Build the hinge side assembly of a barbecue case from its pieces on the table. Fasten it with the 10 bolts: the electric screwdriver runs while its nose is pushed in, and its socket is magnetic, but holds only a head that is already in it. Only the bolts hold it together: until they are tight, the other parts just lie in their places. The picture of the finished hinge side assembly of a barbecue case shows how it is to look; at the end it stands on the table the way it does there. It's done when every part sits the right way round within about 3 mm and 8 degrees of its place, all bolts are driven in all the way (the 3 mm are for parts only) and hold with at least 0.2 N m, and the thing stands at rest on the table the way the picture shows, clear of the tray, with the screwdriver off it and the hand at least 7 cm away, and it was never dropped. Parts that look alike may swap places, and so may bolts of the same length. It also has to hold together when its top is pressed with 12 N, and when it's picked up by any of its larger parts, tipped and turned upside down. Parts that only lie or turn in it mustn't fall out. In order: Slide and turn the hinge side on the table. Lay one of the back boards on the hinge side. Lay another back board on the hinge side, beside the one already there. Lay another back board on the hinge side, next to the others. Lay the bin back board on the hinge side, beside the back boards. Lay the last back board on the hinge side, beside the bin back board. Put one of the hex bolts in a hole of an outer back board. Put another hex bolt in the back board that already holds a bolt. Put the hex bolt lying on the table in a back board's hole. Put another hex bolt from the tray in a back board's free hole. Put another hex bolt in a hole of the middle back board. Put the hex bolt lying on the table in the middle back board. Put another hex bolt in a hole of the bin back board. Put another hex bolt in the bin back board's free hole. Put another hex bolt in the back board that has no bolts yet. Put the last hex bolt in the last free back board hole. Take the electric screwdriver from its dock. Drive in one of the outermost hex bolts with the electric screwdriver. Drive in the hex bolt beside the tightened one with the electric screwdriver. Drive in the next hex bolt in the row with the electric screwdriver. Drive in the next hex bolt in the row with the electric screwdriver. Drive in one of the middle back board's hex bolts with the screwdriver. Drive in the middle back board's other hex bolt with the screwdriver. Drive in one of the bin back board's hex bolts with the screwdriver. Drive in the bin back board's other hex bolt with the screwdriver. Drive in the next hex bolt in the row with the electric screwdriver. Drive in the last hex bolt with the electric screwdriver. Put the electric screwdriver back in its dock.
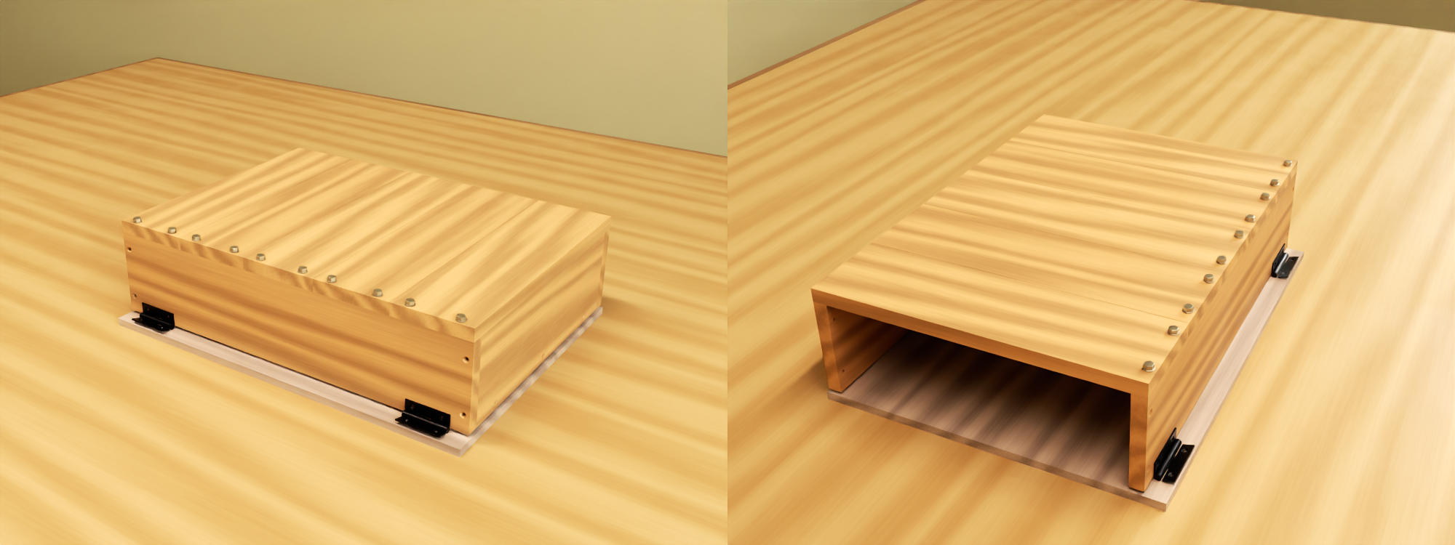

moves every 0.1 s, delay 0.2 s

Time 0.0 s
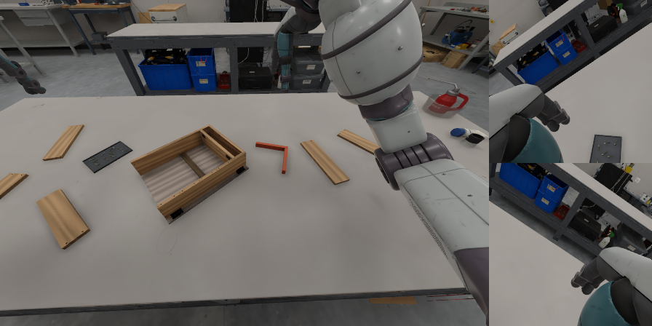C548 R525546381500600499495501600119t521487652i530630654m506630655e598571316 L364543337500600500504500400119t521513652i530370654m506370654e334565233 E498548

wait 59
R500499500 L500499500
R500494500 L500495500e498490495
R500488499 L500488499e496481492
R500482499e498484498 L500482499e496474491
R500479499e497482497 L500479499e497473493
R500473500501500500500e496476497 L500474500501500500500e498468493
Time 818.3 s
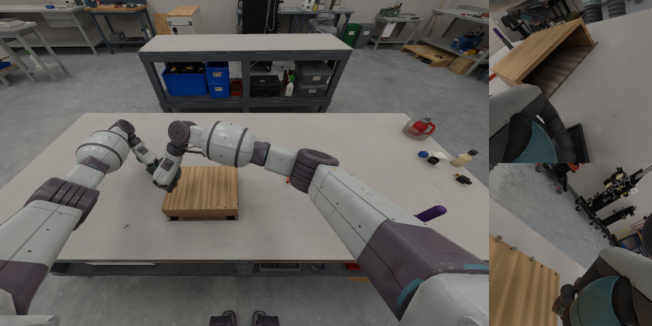C550 R417643341463592514461498408000t547580626i530552579m508550581e548595323 L377676382503600498412504547000t525450632i528433634m509445581e379598297 E500550

hold
Lt500498499
L499498500
L499495500502500499500t500499500
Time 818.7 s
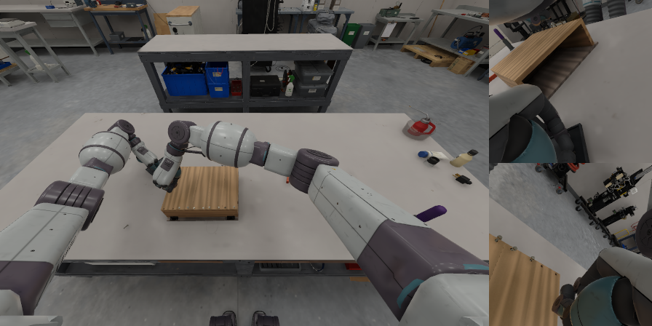C551 R417643341462592514462498408000t547580626i530552579m508550581e548595323 L377675382504600498412504547000t525450632i528434634m509445582e382600297 E500550

L499491499505500497500
L499488498509500495500i500501500m500500501
L499487497513500493500
L498488496515500492500m500501502
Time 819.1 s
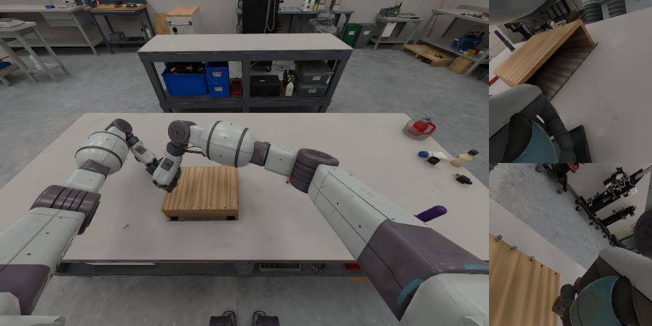C551 R417643341462592514462498408000t547580626i530552579m508550581e548595323 L377672382507600505412504547000t524450632i528433634m509445582e378603292 E500550

L498491497513500493500
L498493498508500495500
L500496500504500497500m500500501
hold
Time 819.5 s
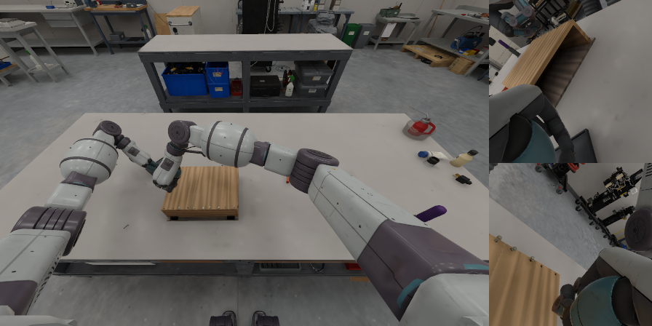C550 R417643341463592514462499408000t547580626i530552579m508550581e549595323 L377668382515597521412503547000t524450632i528434635m509446584e373608281 E500550

L500501500
Lm500500501
hold
hold
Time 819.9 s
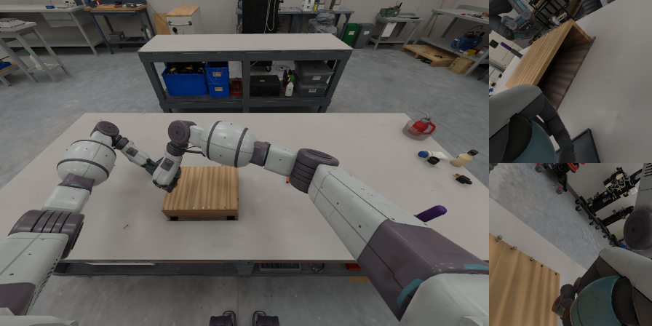C551 R417643341463592514461498408000t547580626i530552579m508550581e548595323 L377668382516596522412504548000t524450632i528434635m509446584e372608281 E500550

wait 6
R499500500 L498499494501500499500
L495497486503500498500
R497500499 L489496473505500497500
R495500499 L485494461507501496500
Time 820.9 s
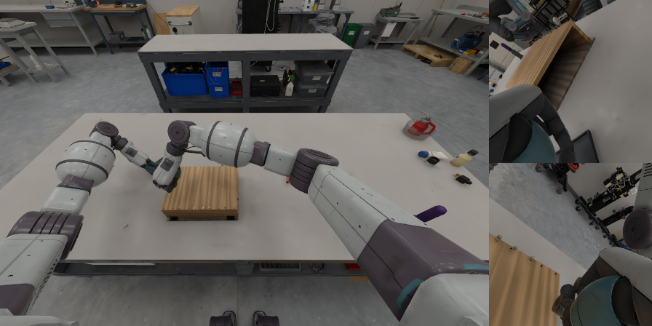C551 R417643341462592514462498408000t547580626i530552579m508550581e548595323 L376667379517596524412504548000t524450632i528434635m509446585e370609277 E500550

R494500499 L482493452509501495500
R495500500 L483491448511501494500
R495500500 L488490448512502493500e473501430
R495500500 L494489449512502492500
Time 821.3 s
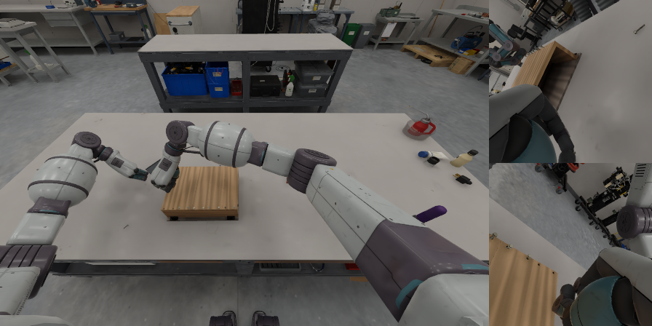C551 R415643341463592514462498408000t547580626i530552579m508550581e546595323 L370664362522591535413503549000t524450632i528434635m509446585e361614253 E500550

R494500499 L499488450512502491500e498514437
R494501499 L503488450513502491500
R495500500 L510488451515502491500e514522437
R495500501 L516486453516502491500
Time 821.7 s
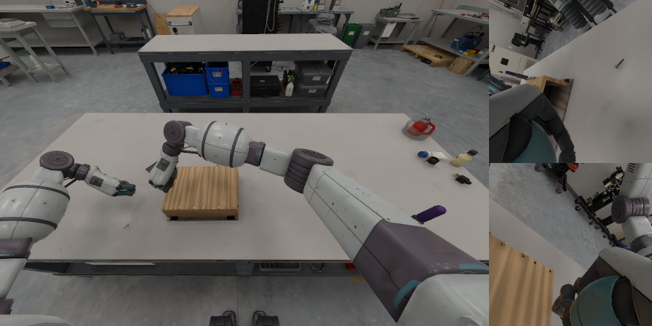C551 R413643341462592514462498408000t547580626i530552579m508550581e544595323 L370659343532581550414503551000t524450632i528434635m509446585e357618226 E500550

R495500500 L525488456516502490500
R494500500 L531486461516503490500
R494500500 L538487467516503490500
R494500500 L543487473515502491500
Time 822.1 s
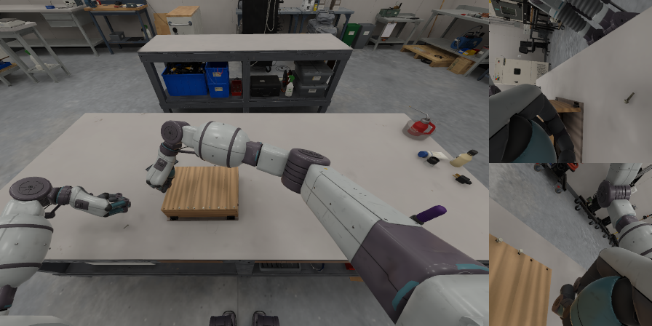C550 R411643341463592514461498408000t547580626i530552579m508550581e542595323 L379652326542563565416501554000t524450632i528434635m509446585e366625203 E500550

R495501500 L547489480515502491500
R495500500 L550489485514502492500
R494500500e495496502 L552491491513502492500
R494500500e496492504 L553492495511502493500
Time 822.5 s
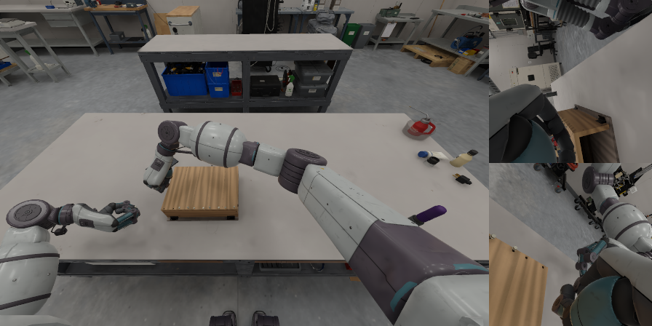C550 R408643341463592514462498408000t547580626i530552579m508550581e539595323 L398646317549543575417498556000t524450632i528434635m509446585e381634189 E500550

R494500500e496490505 L550494499510502494500e543522495
R494500501e496490505 L545496502509501495500
R495500500e496490505 L536502505506501496500
R495500500e496490504 L525510508503501497500
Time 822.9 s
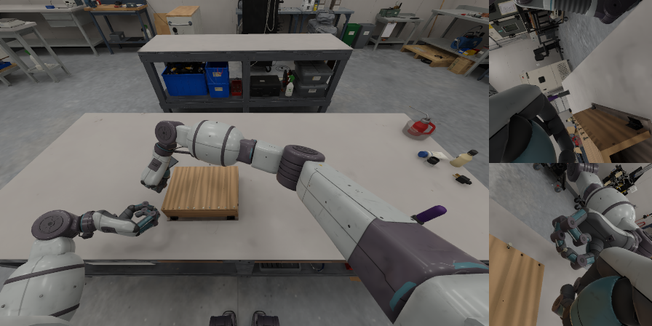C551 R406643341463592514462499408000t547580626i530552579m508550581e537591324 L418643316554528580418497557000t524450632i528434635m509446585e398642186 E500550

R494500500e496490504 L514514509
R494501500e496490504 L508516507501500499500
R496501500 L503512505
R497499500 L501507502
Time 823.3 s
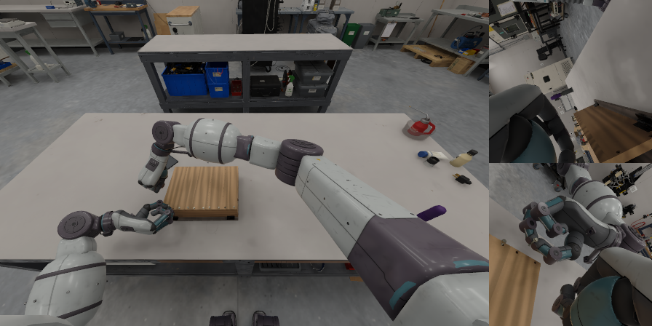C551 R404644341463592514461499408000t547580626i530552579m508550581e536587326 L426648320555524580418497557000t524450632i528434635m509446585e403645187 E500550

hold
L500502499
hold
hold
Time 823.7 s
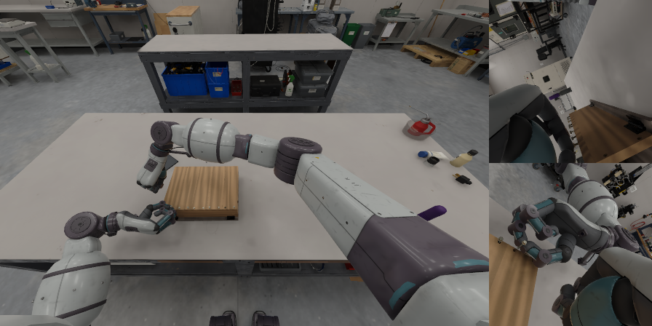C551 R403643341463592514461498408000t547580626i530552579m508550581e535587326 L426650320555524580418497557000t524450632i528434635m509446585e404645188 E500550

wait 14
L501503500
L501505500
L500505500
L500503500
hold
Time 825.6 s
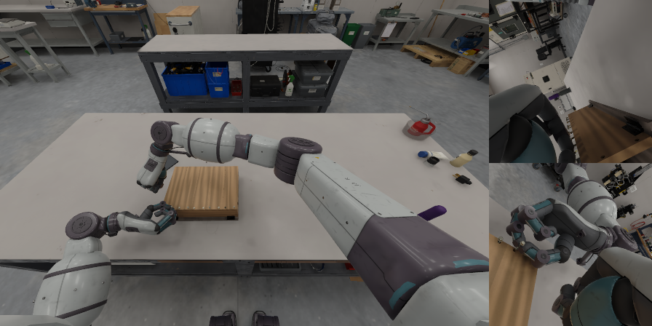C551 R403643341463592514461498408000t547580626i530552579m508550581e535587326 L427651320555524580418497557000t524450632i528434635m509446585e404646188 E500550

hold
hold
hold
hold
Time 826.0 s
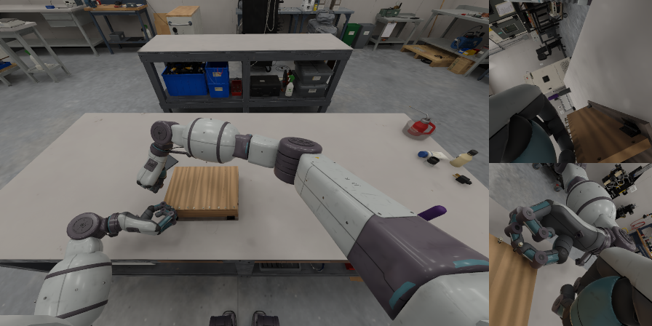C551 R403643341463592514461498408000t547580626i530552579m508550581e535587326 L427651320555524580418497557000t524450632i528434635m509446585e404646188 E500550

hold
hold
hold
hold
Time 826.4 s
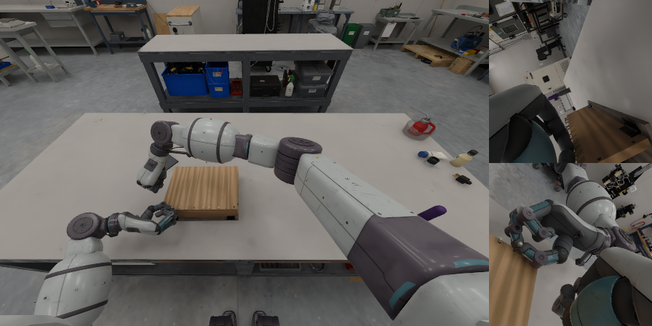C551 R403643341463592514461498408000t547580626i530552579m508550581e535587326 L427651320555524580418497557000t524450632i528434635m509446585e404646188 E500550

hold
hold
hold
hold
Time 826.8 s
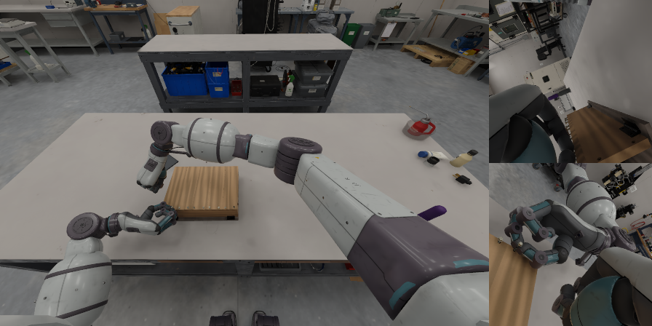C551 R403643341463592514461498408000t547580626i530552579m508550581e535587326 L427651320555524580418497557000t524450632i528434635m509446585e404646188 E500550

hold
L500499500
L500498500
hold
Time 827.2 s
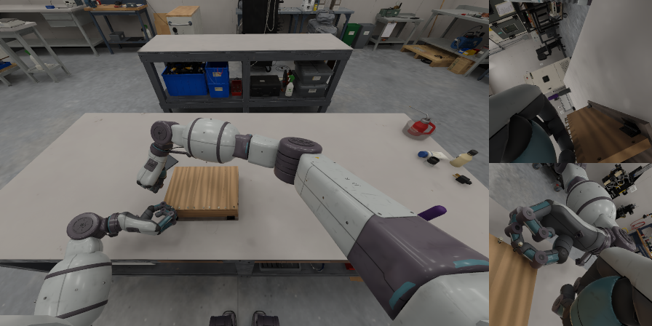C551 R403643341463592514461498408000t547580626i530552579m508550581e535587326 L427651320555524580418497557000t524450632i528434635m509446585e404646188 E500550

hold
hold
hold
hold
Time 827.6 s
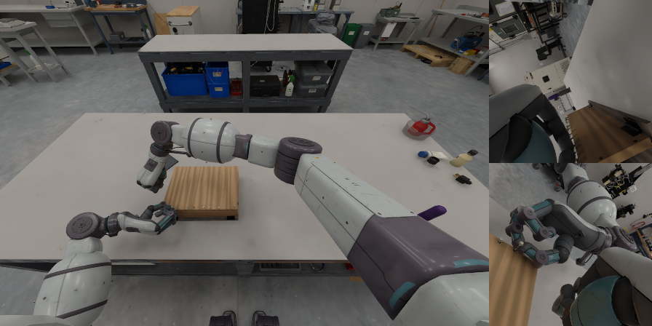C551 R403643341463592514461498408000t547580626i530552579m508550581e535587326 L427651320555524580418497557000t524450632i528434635m509446585e404646188 E500550

hold
hold
hold
hold
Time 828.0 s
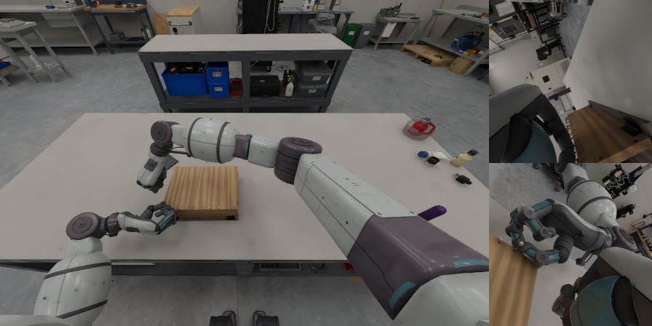C551 R403643341463592514461498408000t547580626i530552579m508550581e535587326 L427651320555524580418497557000t524450632i528434635m509446585e404646188 E500550

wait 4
L499501501
L499502501
L500502501
hold
hold
hold
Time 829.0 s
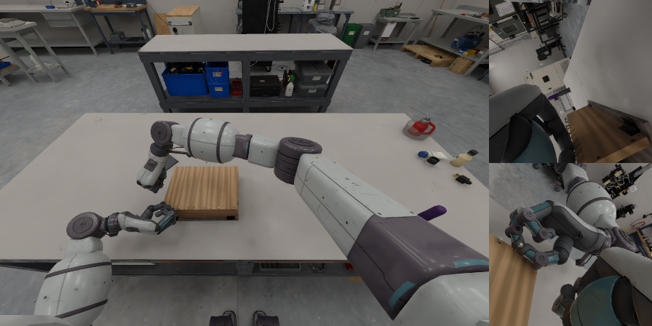C551 R403643341463592514461498408000t547580626i530552579m508550581e535587326 L426651320555524580418497557000t524450632i528434635m509446585e404646188 E500550

hold
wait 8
L500499500
L500499499
L500499499
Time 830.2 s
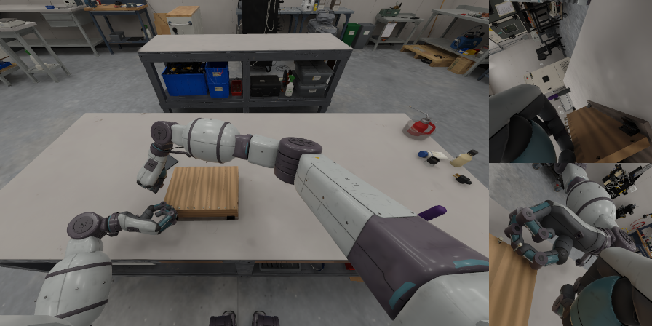C551 R403643341463592514461498408000t547579626i530552579m508550581e535587326 L426651320555524580418497557000t524450632i528434635m509446585e404646188 E500550

hold
hold
hold
hold
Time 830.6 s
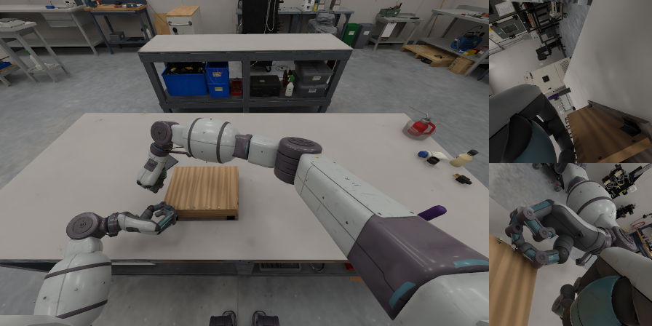C551 R403643341463592514461498408000t547579626i530552579m508550581e535587326 L426651320555524580418497557000t524450632i528434635m509446585e404646188 E500550

hold
hold
hold
hold
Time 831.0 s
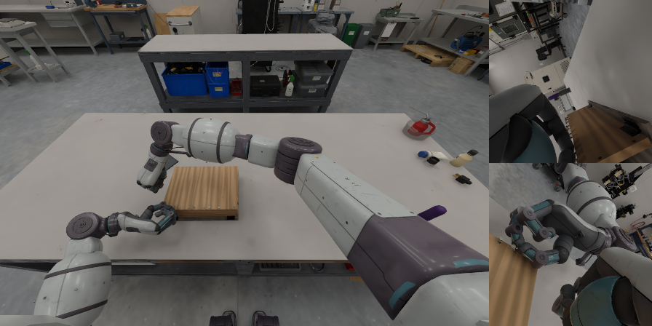C551 R403643341463592514461498408000t547579626i530552579m508550581e535587326 L426651320555524580418497557000t524450632i528434635m509446586e404646188 E500550

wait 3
Lt500501500i500499500m500500502
Lt500504501i499495501m500500505
Lt500507501i499493501m500500507
Li499494501m500500506
Lt500504500
hold
hold
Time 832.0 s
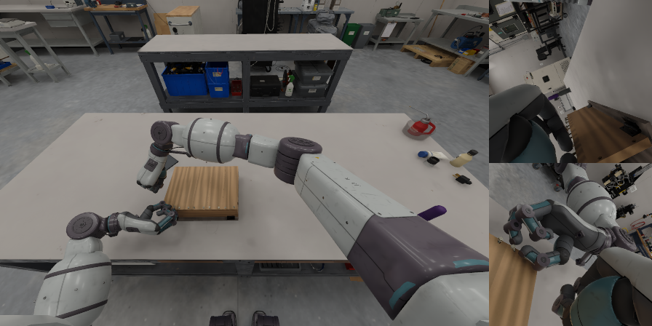C551 R403643341463592514461498408000t547579626i530552579m508550581e535587326 L426651320555524580418497557000t524456633i527427636m509446592e404646188 E500550

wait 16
L499499499
L498499497
L497497495
L496495494
L495490493
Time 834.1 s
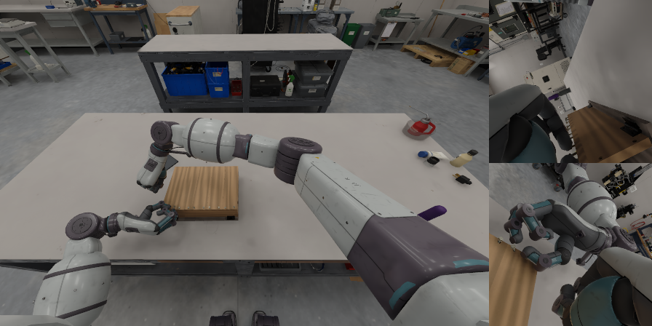C551 R403643341463592514461498408000t547579626i530552579m508550581e535587326 L426651319555524580418497557000t524457633i527427636m509446593e404645187 E500550

L495486493
L495481494
L496479495
L497482496
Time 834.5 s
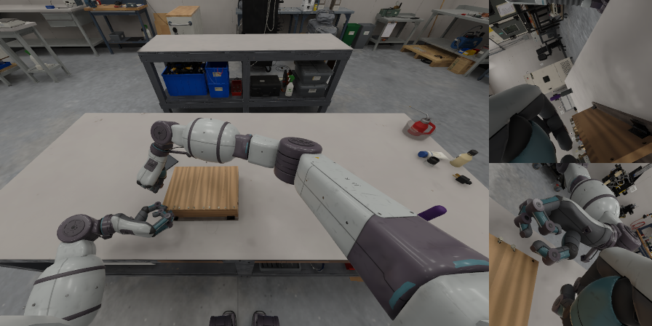C551 R403643341463592514461498408000t547579626i530552579m508550581e535587326 L424646317555524580418497557000t524457633i527427636m509446593e402644185 E500550

L498488497
hold
L500498500
hold
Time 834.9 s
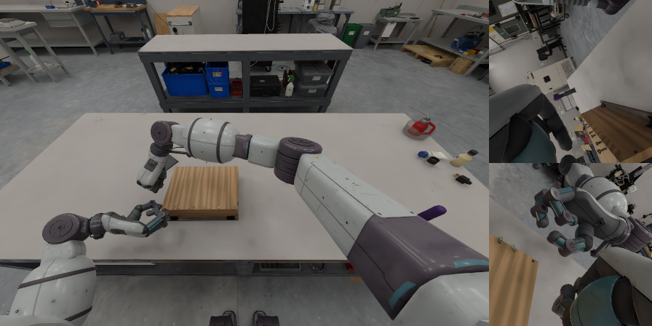C551 R403643341463592514461498408000t547579626i530552579m508550581e535587326 L423640315555524580418497557000t524457633i527427636m509446593e400643184 E500550

hold
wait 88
R505499500e506495503
R512497500
R525493501e527493506
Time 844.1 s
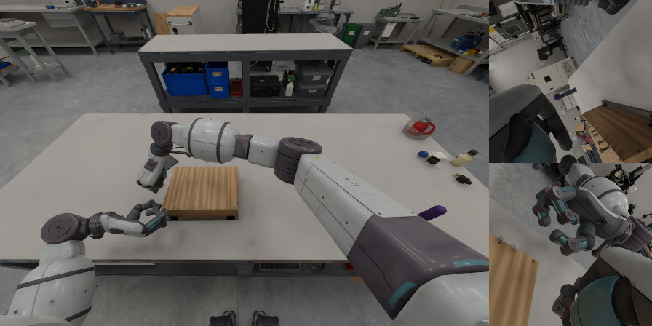C551 R403643341463592514461498408000t547579626i530552579m508550581e536586327 L423640315555524580418497557000t524457633i527427636m509446593e401643184 E500550

R538491500
R548488501
R552487500e552495501
R553487500
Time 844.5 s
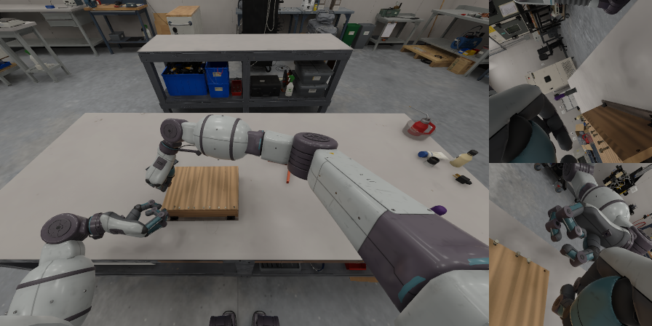C551 R417640341463592515461499408000t547580626i530552579m508550581e550584329 L423640315555524580418497557000t524457633i527427636m509446593e401643184 E500550

R554487500
R554489500e551494495 L500501500
R554487501
R552486501
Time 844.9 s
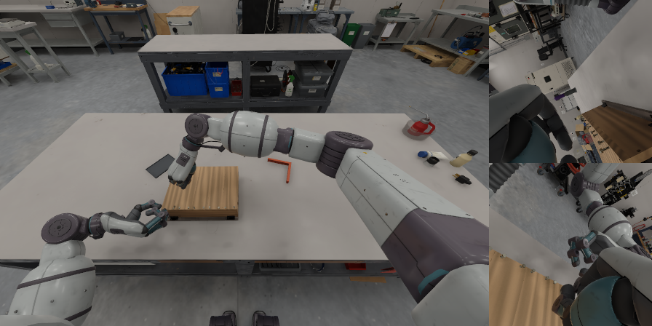C551 R439635341462591515461499408000t547580626i530552579m508550581e572582328 L423640315555524580418497557000t524457633i527427636m509446593e401643184 E500550

R550488500e544492490
R541490500
R530493500
R516497500
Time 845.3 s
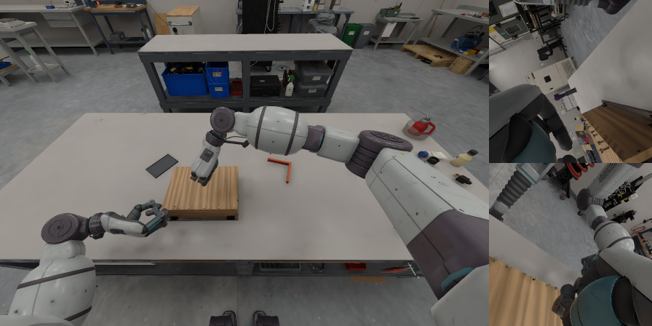C551 R458629342462591515461499408000t547580626i530552579m508550581e590579324 L423640315555524580418497557000t524457633i527427636m509446593e400643184 E500550

R507499501
hold
hold
hold
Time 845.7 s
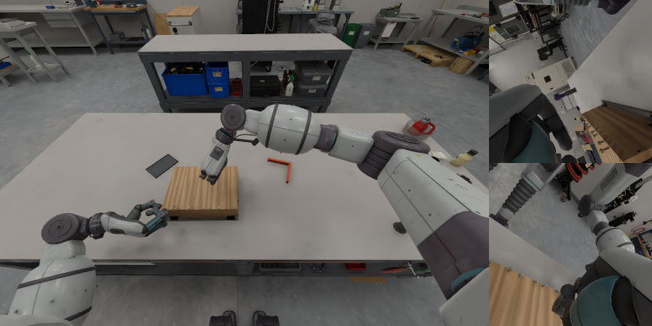C551 R463629342462592514461499408000t547580626i530552579m508550581e594578323 L423640315555524580418497557000t524457633i527427636m509446593e401643184 E500550

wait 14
L500498500t500499500i500501499
L502491498498501500500
L504481496496501501500t500497500i500502500
L506467494494502501500t500498499i500502499m500500499
